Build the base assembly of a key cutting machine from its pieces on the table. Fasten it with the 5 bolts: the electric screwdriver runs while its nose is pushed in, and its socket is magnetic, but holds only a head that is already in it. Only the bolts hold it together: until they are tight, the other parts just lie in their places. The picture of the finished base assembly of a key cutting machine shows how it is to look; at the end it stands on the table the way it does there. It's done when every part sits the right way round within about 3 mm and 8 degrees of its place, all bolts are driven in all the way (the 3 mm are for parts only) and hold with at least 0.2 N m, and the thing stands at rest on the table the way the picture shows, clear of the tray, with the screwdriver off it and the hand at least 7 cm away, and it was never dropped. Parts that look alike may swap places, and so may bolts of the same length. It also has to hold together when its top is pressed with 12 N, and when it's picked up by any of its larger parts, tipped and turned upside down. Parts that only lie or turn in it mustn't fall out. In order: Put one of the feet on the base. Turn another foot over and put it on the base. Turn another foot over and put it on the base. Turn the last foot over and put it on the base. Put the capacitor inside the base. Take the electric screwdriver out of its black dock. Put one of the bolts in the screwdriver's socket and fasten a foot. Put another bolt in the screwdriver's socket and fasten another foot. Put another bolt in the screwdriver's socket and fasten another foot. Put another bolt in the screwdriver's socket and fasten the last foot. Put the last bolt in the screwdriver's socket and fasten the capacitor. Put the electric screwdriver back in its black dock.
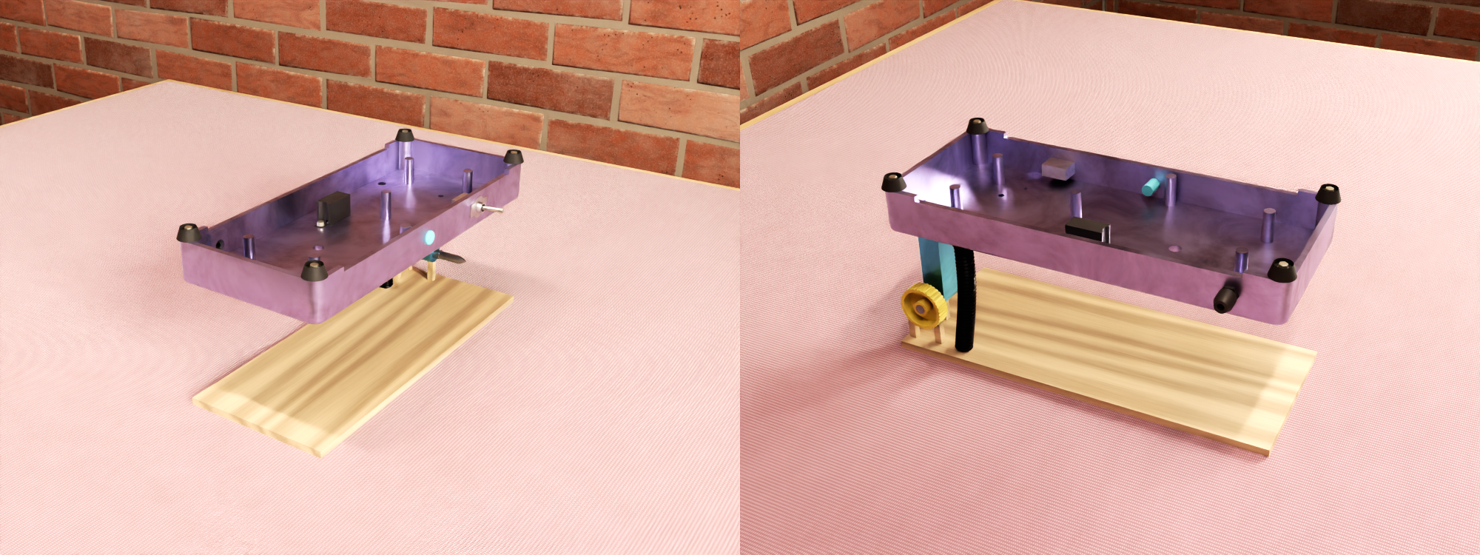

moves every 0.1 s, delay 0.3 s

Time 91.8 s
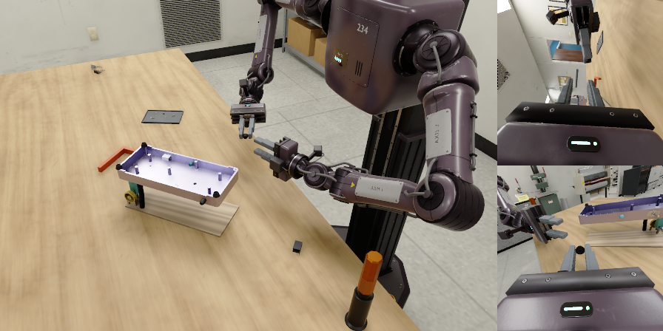C537 R500660499493515401401509508017e524584611 L506657484427500569500600500032e591618380

R503498497
L502499500500500500507
hold
L501500500
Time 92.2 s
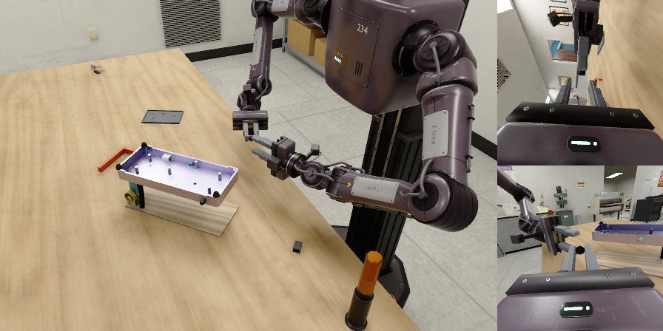C537 R503657492503500400400500497017e519594607 L505657485427500569500600500030e589620381

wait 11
L500499500500500500503
L497500503
L494500506500500500497
L494500508
L496501508500500500492
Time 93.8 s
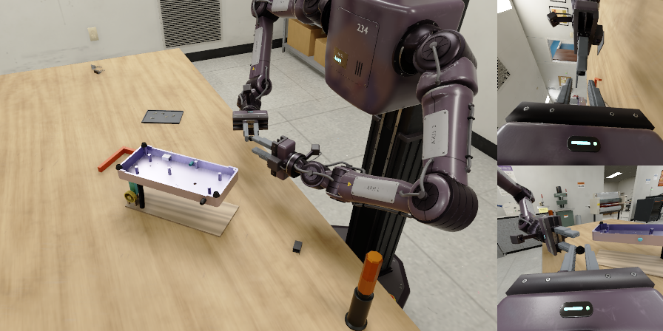C537 R503657492503500400400500497017e519594607 L505657486427500569500600500030e589620381

L498500508
L499500505
L500500502
hold
